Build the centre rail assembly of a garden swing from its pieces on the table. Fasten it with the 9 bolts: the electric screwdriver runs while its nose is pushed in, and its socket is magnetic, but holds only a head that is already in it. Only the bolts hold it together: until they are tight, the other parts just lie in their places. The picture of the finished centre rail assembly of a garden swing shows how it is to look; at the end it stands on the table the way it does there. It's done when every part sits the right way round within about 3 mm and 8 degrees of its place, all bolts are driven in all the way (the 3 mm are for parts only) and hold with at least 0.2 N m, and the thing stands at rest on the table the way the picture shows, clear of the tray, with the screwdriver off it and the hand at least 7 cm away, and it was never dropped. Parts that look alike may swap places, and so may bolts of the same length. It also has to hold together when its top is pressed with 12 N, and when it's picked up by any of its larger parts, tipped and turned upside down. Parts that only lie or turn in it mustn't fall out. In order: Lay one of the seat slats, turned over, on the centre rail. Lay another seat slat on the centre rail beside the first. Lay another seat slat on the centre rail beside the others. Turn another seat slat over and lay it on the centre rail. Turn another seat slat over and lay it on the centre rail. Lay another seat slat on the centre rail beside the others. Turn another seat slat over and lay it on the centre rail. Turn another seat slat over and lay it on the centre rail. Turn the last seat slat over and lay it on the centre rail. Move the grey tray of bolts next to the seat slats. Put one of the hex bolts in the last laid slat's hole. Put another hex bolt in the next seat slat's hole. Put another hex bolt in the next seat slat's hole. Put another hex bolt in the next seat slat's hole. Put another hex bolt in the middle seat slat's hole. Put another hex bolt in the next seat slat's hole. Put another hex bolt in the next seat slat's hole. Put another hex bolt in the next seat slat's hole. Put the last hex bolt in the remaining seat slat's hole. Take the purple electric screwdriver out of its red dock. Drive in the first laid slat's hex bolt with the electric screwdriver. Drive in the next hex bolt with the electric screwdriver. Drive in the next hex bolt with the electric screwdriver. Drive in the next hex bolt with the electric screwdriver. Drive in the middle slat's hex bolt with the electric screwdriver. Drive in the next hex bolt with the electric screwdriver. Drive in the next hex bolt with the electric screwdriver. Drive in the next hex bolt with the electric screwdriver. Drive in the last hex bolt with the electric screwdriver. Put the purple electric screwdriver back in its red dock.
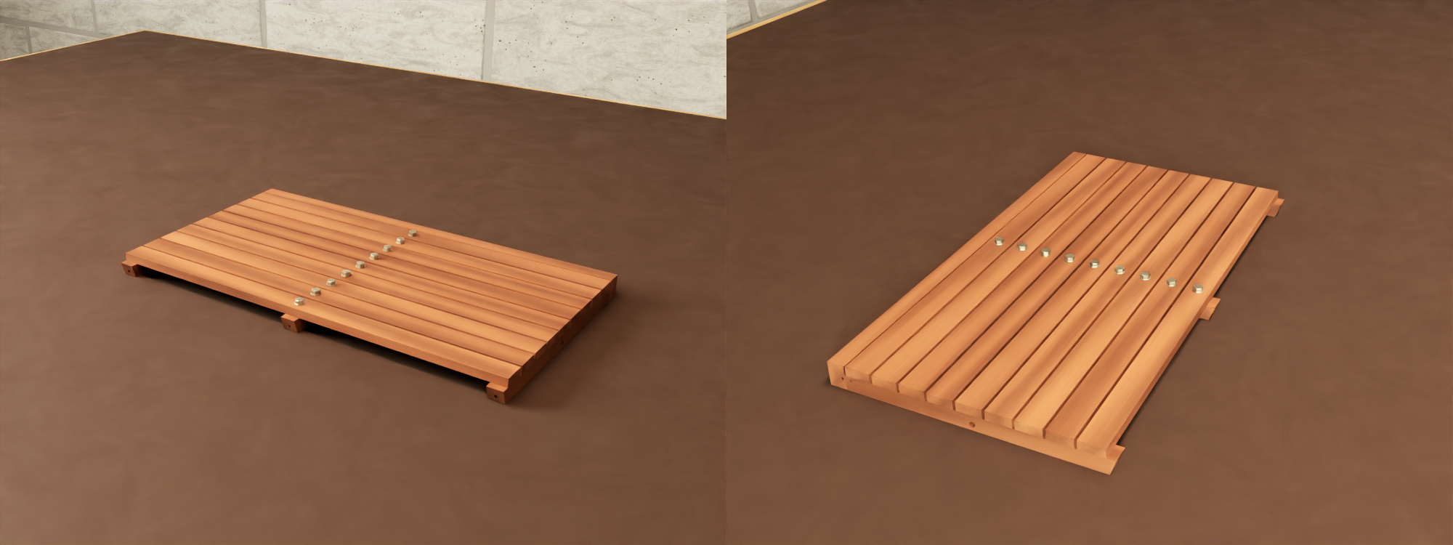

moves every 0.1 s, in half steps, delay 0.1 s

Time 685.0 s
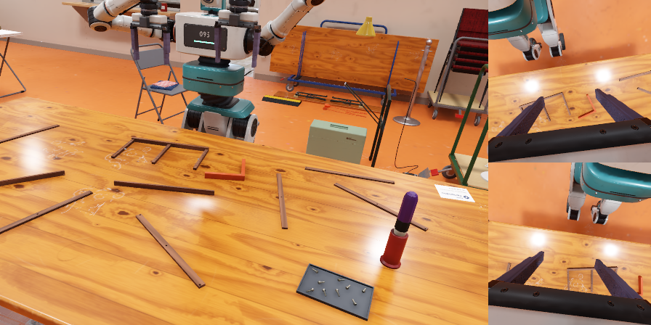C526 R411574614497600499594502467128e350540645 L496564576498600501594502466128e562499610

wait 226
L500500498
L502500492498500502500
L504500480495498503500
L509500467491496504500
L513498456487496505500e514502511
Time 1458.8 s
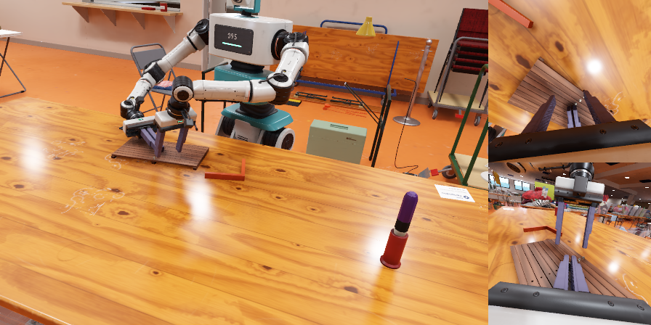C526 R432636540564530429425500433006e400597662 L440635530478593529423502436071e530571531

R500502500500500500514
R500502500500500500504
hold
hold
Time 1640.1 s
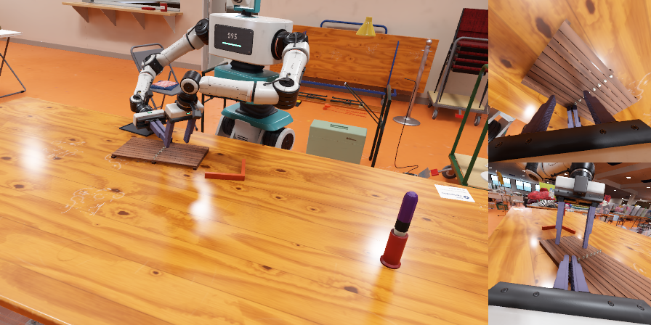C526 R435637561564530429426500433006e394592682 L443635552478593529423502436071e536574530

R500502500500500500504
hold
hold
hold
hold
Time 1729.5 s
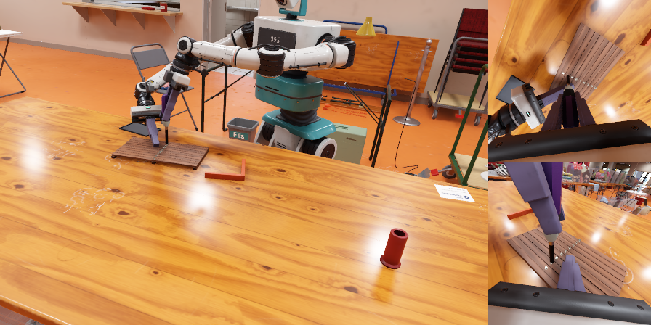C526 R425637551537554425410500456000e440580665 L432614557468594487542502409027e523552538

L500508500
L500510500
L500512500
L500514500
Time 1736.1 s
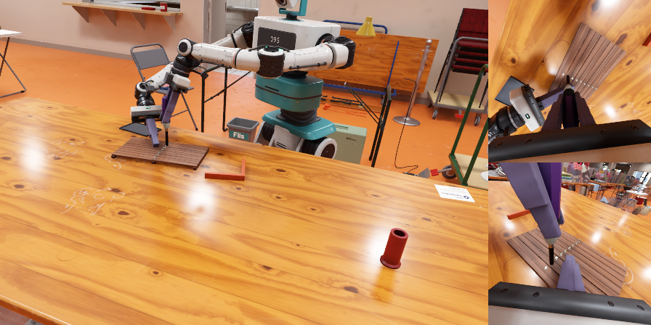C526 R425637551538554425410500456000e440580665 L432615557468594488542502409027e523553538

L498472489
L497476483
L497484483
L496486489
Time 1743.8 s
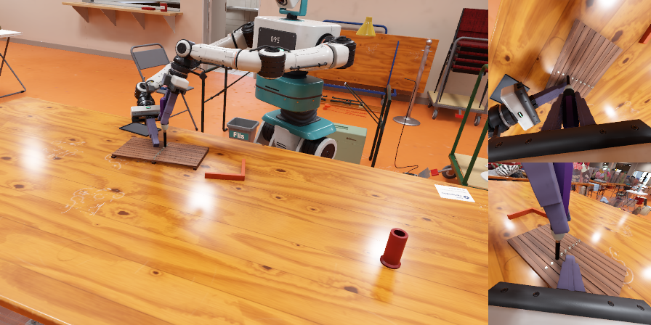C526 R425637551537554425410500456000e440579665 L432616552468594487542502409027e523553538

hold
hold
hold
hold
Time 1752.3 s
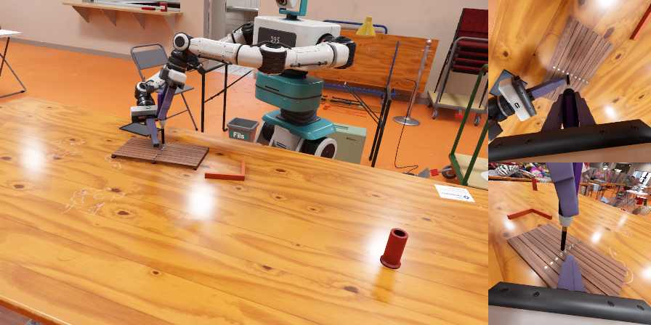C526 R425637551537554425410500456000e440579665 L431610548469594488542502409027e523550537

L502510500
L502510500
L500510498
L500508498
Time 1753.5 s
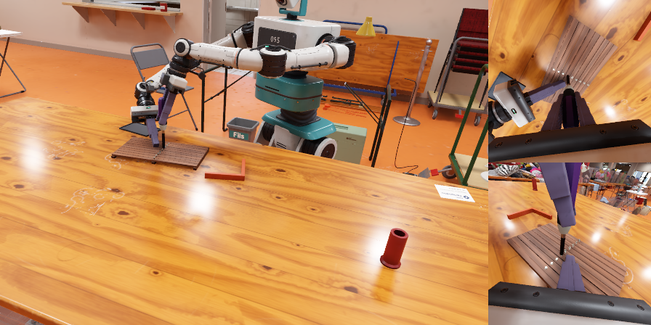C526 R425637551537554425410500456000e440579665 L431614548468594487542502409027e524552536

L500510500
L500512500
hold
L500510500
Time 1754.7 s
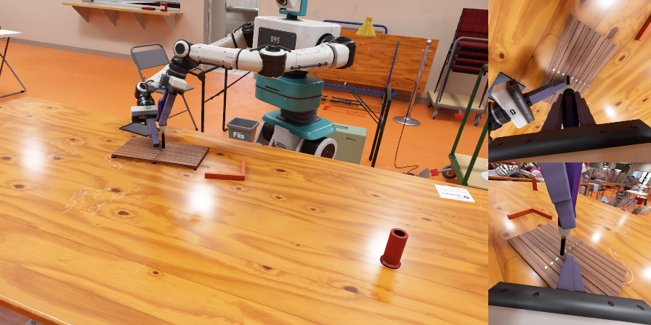C526 R425637551537554425410500456000e440579665 L431615548469594488542502409027e524553537

hold
hold
L500510498
Le502514498
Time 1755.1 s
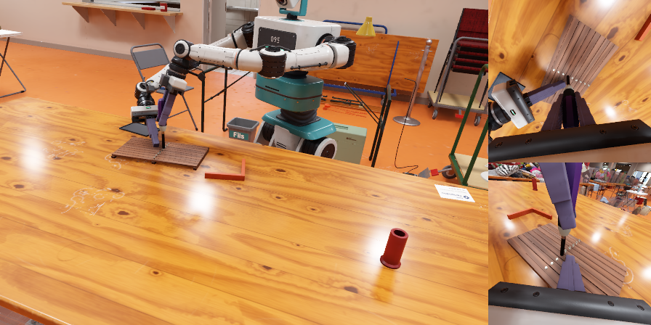C526 R425637551537554425410500456000e440579665 L431615548469594487542502409027e524553537

L500510500
hold
L500510500
hold
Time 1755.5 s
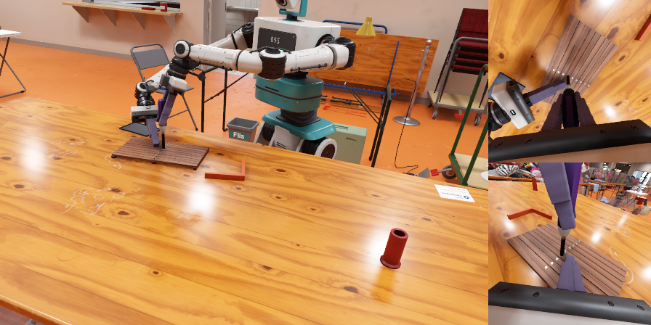C526 R425637551537554425410500456000e440580665 L431615548468594487542502409027e524554537

hold
hold
hold
L500512498
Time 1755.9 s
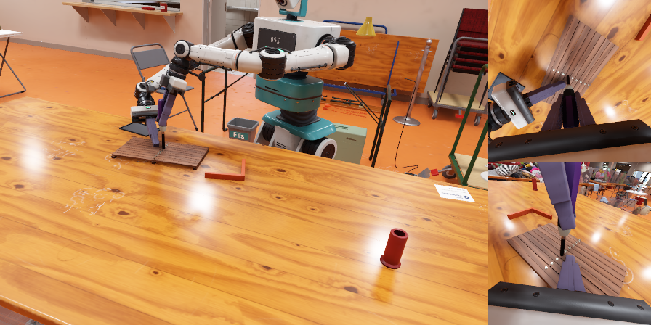C526 R425637551537554425410500456000e440580665 L431616548468594487542502409027e524554537

hold
hold
hold
hold
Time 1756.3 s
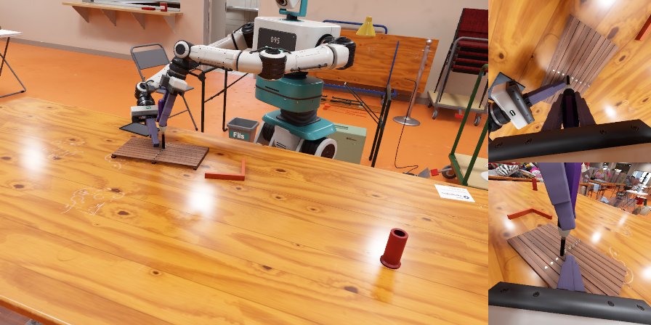C526 R425637551537554425410500456000e440580665 L431616548468594487542502409027e524554537

hold
hold
L500510500
hold
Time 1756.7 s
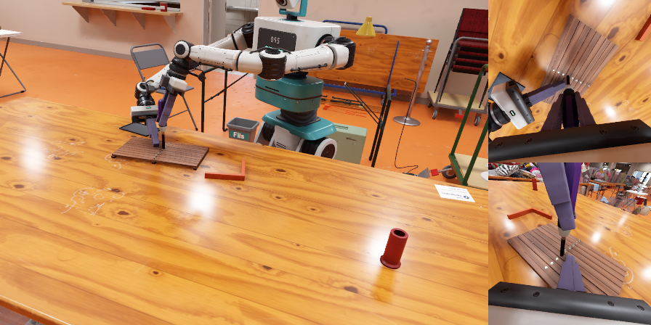C526 R425637551537554425410500456000e440580665 L431616548468594487542502409027e524554537

L500512500
hold
hold
hold
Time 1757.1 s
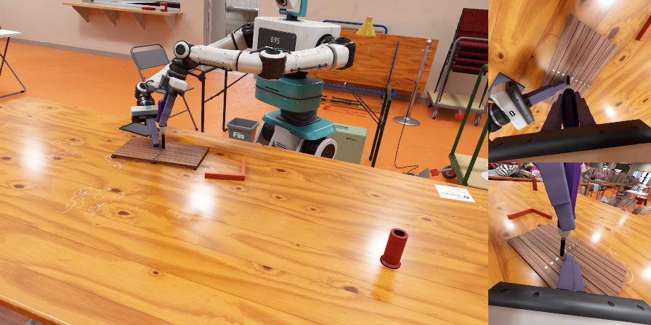C526 R425637551537554425410500456000e440580665 L431616548468594487542502409027e524554537

hold
hold
hold
hold
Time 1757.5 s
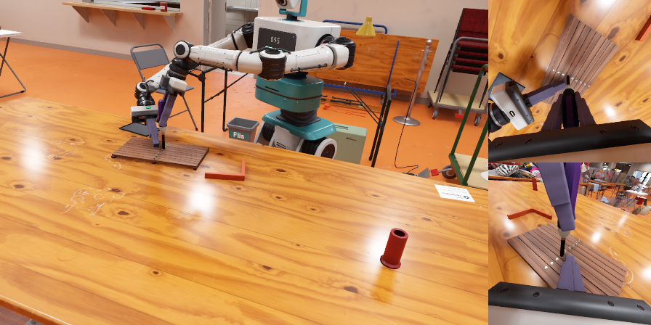C526 R425637551537554425410500456000e440580665 L431616548468594487542502409027e524554537

L500510500
hold
hold
hold
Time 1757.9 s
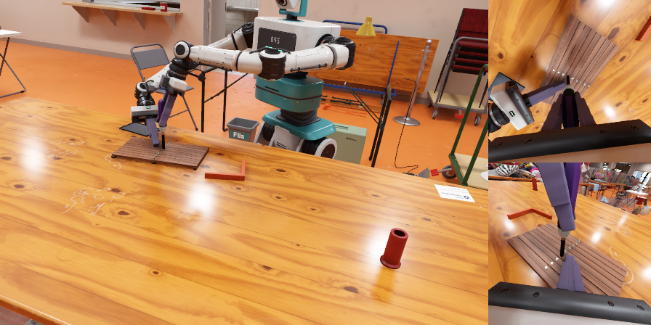C526 R425637551537554425410500456000e440580665 L431616548468594487543502410027e524554537

hold
hold
L500512500
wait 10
L500508500
L500502500
L500494500
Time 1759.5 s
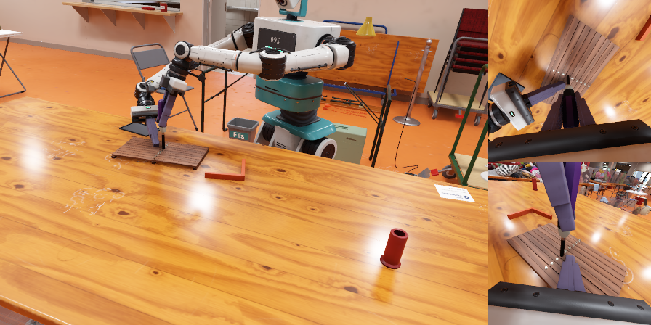C526 R425637551537554425410500456000e440580665 L431616548468594487542502409027e524554537

L498488498
L499480496
L498470491
L499474487
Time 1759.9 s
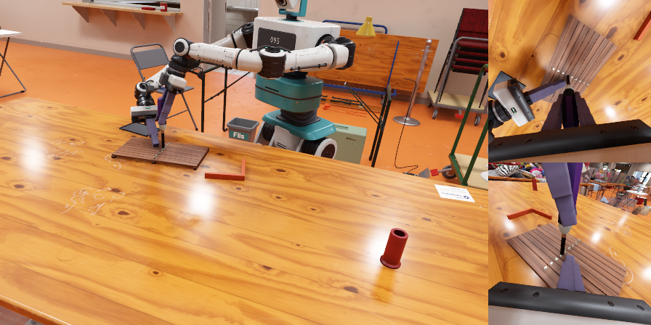C526 R425637551537554425410500456000e440580665 L431613548469594488542502409027e524553537

L495478483
L495482483
L496488489
L497492495
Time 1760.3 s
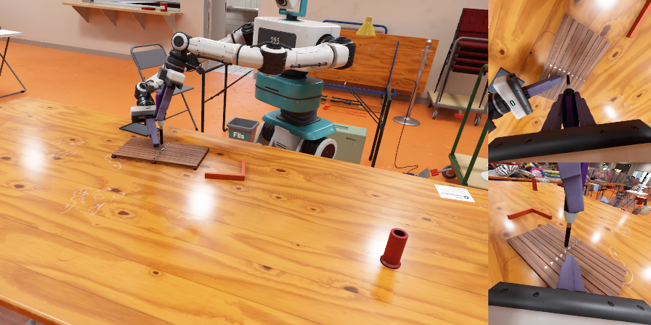C526 R425637551537554425410500456000e440580665 L430609544469594488542502409027e524550537

hold
L500498500
hold
hold
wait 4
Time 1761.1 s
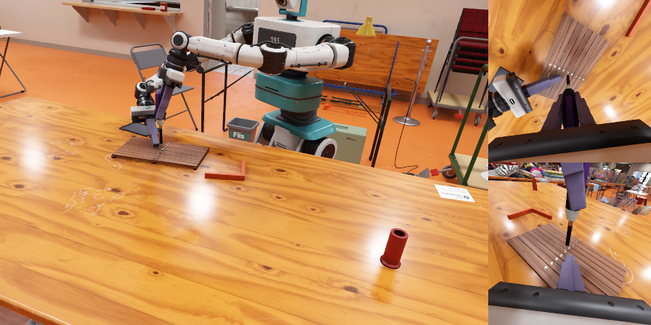C526 R425637551537554425410500456000e440580665 L430608544469594488542502409027e523550537

hold
hold
hold
hold
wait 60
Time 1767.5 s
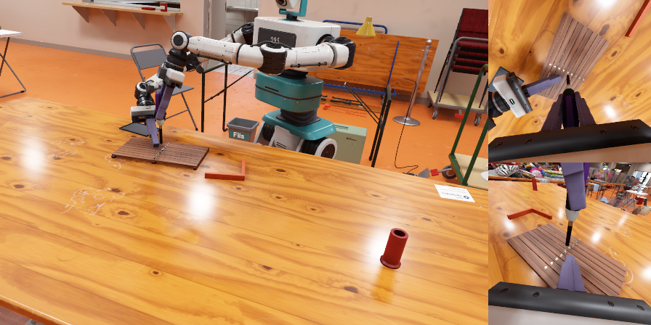C526 R425637551537554425410500456000e440580665 L430608544469594488542502409027e523550537

hold
hold
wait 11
L500502500
L500506500
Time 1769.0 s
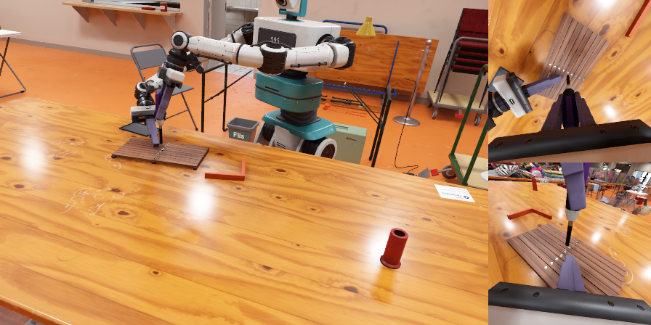C526 R425637551537554425410500456000e440580665 L430608544469594488542502409027e523550537

L500510498
L502510498
L502508498
L502508500
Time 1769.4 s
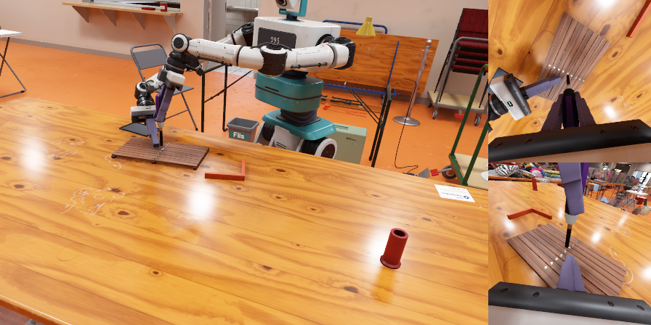C526 R425637551537554425410500456000e440580665 L430610544469594488542502409027e524551536

L500510500
L500510500
L502508500
L502506500
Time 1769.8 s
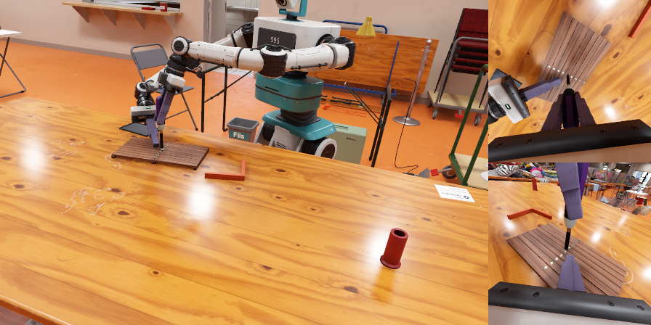C526 R425637551537554425410500456000e440580665 L430613544469594488542502409027e524552536

L502506500
L500506500
hold
hold
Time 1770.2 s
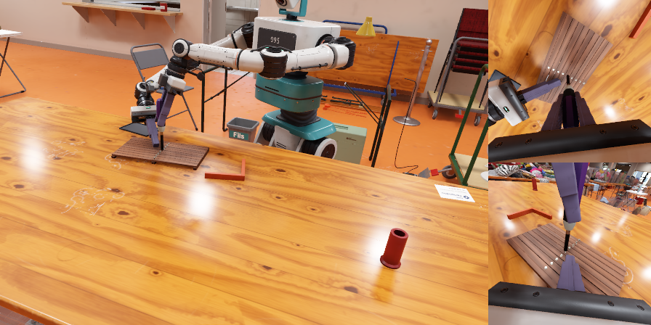C526 R425637551537554425410500456000e440580665 L431614544469594488542502409027e524553536

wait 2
L500500500
L498502500
L498506500
L500508500
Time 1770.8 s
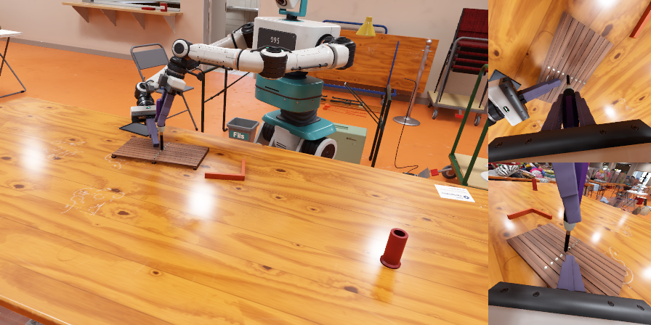C526 R425637551537554425410500456000e440580665 L430614544469594488542502409027e524553536

L500510500
L500512500
L498512500
hold
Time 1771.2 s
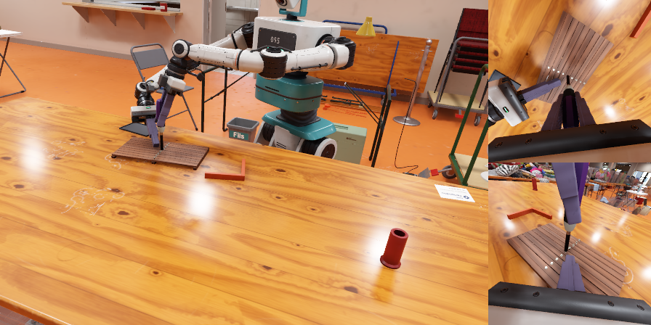C526 R425637551537554425410500456000e440580665 L430615544469594487542502409027e524553536

L500512500
hold
hold
hold
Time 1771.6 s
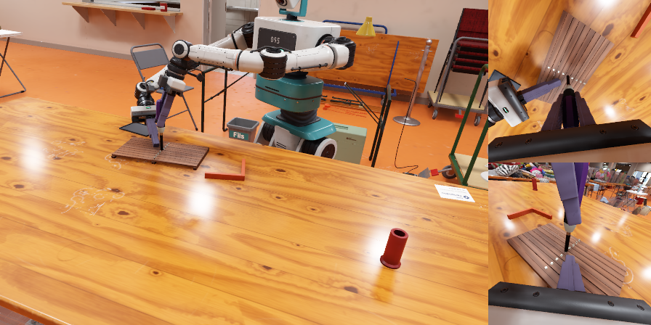C526 R425637551537554425410500456000e440580665 L430615544468594487542502409027e524553536

hold
hold
hold
hold
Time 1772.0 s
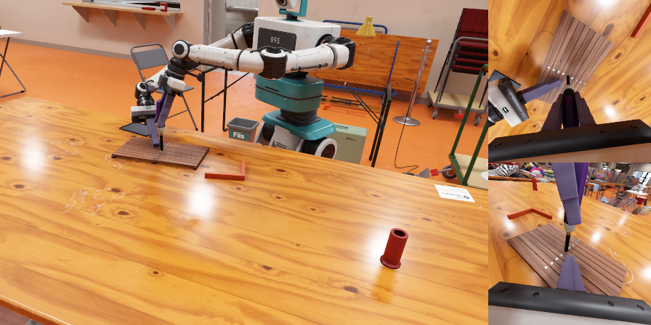C526 R425637551537554425410500456000e440580665 L430615544468594488542502409027e524553536

L498512500
hold
hold
L500510498
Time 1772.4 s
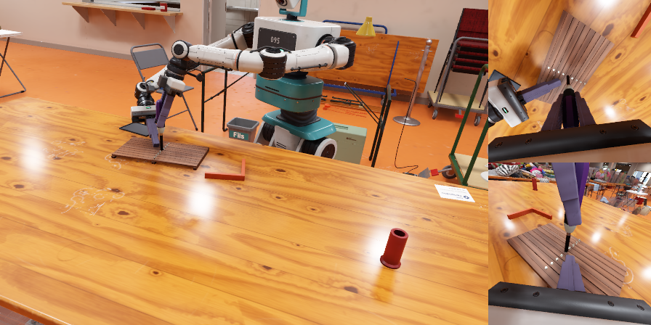C526 R425637551537554425410500456000e440580665 L430615544469594487542502409027e524553537

hold
hold
hold
hold
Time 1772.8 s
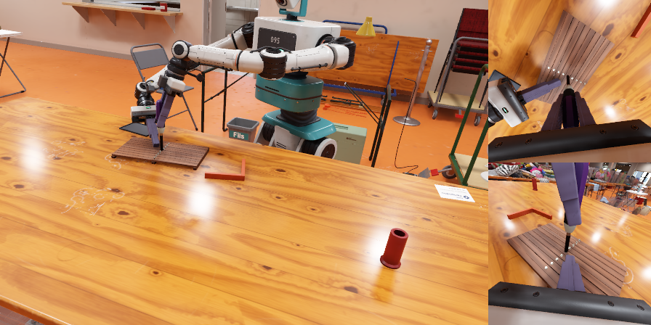C526 R425637551537554425410500456000e440580665 L430615544469594488542502409027e524553536

L500512500
L500512498
hold
hold
